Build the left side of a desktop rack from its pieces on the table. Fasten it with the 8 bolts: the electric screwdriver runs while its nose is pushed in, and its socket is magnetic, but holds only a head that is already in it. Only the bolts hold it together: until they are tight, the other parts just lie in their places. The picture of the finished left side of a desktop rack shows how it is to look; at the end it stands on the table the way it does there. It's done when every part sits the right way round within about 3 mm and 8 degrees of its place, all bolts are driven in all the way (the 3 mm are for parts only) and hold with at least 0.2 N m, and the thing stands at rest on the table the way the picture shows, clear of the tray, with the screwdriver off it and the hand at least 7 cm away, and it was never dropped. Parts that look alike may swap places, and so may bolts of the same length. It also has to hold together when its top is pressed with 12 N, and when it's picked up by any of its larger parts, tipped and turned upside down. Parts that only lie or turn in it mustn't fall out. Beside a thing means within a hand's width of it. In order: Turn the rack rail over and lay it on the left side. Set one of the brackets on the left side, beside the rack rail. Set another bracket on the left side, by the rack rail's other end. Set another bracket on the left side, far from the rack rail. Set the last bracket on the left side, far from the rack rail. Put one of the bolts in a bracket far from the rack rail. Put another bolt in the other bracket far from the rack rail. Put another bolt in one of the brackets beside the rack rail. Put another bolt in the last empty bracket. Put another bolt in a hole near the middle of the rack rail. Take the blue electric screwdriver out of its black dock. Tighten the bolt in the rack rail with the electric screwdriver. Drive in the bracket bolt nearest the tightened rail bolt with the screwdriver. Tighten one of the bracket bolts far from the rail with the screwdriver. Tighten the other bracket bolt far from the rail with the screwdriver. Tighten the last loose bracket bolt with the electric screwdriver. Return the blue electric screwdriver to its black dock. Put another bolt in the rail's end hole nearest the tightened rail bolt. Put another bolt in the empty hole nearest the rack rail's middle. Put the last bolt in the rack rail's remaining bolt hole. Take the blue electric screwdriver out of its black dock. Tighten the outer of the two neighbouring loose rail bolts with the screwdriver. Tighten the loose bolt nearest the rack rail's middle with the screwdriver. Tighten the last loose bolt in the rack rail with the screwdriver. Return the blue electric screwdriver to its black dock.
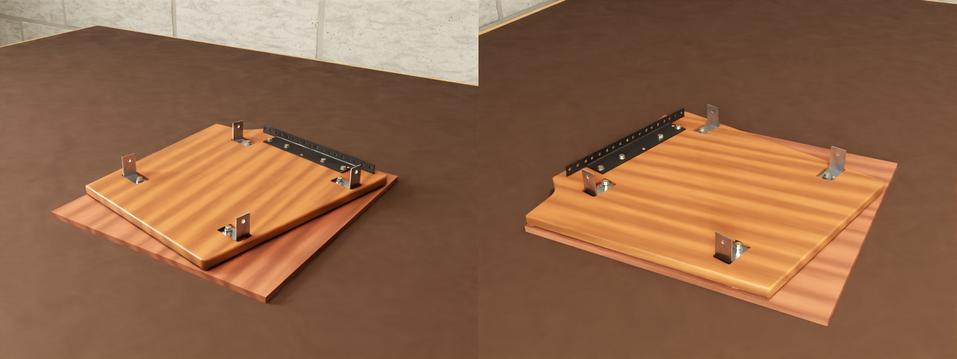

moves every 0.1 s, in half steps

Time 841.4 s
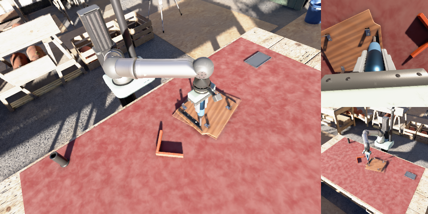C551 R524664369501600497418499443032e436612397

hold
hold
hold
R500508500
R499504506494500499500
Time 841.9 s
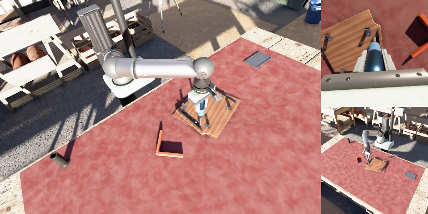C551 R524664369501600496418499443032e436612397

R498500514488500498500
R497500521484500498500
R499502524482500498500
R499504526480500499500
R499506524482500498500
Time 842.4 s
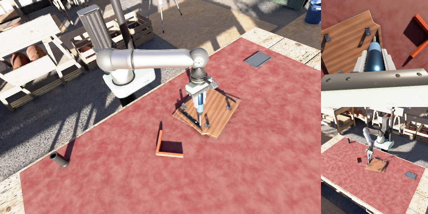C551 R523664375503598478418490444032e431604400

R499506522482500498500
R499506524482500498500
R499508522482500498500e498482512
R499510520482498498500
R499510520482500498500
